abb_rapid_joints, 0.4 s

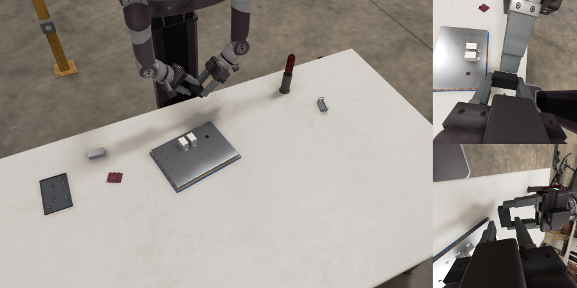R joints 13 61 17 108 83 44 81, 361 -102 183, 0 71 -71, -1 71 71, 42. L joints -17 34 77 56 93 41 -161, 359 -59 158, -1 -69 -73, -100 0 2, 51. Torso joints 874. Base. Camera 1346 -468 1193, -55 27 -79, 42 91 2
T_ROB_R: MoveAbsJ [13.2,60.7,17.3,107.7,82.7,44.0,81.3], vmax, fine, tool0;
T_ROB_R: g_MoveTo 42.0;
T_ROB_L: MoveAbsJ [-17.2,34.3,77.1,56.2,93.4,41.5,-160.9], vmax, fine, tool0;
T_ROB_L: g_MoveTo 51.4;
Set_torso [874.3];
Set_base [0.0,0.0,0.0];

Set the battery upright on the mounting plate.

T_ROB_R: MoveAbsJ [13.1,60.7,17.3,107.9,82.8,44.0,81.7], vmax, fine, tool0;
T_ROB_L: MoveAbsJ [-17.3,34.2,77.9,55.5,94.4,42.0,-162.5], vmax, fine, tool0;
T_ROB_L: g_MoveTo 41.7;
